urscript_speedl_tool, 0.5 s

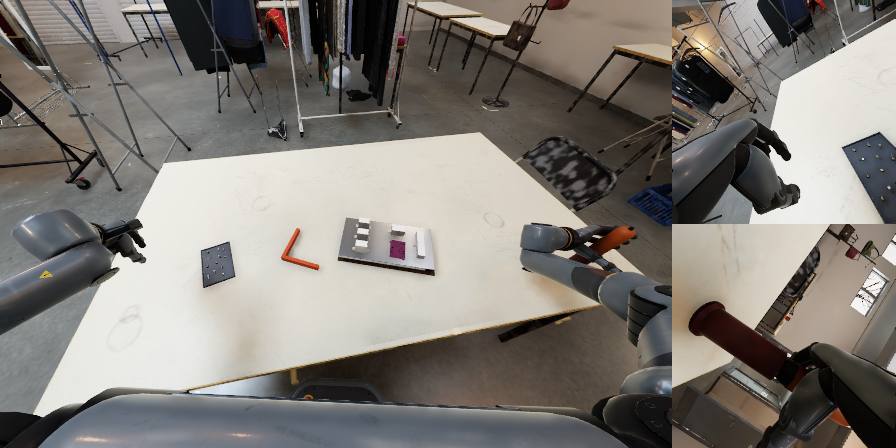R 767 527 321, 76 9 -64, 64 0 77, 96, tips 17 -12 122, 29 104 124, 6 107 125, -18 107 121. L -508 489 312, 0 100 0, 62 0 -79, 20, tips 17 -21 124, 26 -71 125, 6 -44 75, -13 -40 67. Base. Camera 664, 0 77 64, 100 0 0

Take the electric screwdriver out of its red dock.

speedl(in_tool([0.000, 0.002, 0.024, 0.00, 0.00, 0.00]), a=5) # right
rq_move(0) # right
set_thumb([0.000, 0.000, 0.000]) # right
set_index([0.000, 0.000, 0.000]) # right
set_middle([0.000, 0.000, 0.000]) # right
set_ring([0.000, 0.000, 0.000]) # right
speedl(in_tool([0.000, 0.000, 0.000, 0.00, 0.00, 0.00]), a=5) # left
rq_move(202) # left
set_thumb([0.000, 0.000, 0.000]) # left
set_index([0.000, 0.000, 0.000]) # left
set_middle([0.000, 0.000, 0.000]) # left
set_ring([0.000, 0.000, 0.000]) # left
set_base([0.000, 0.000, 0.000])
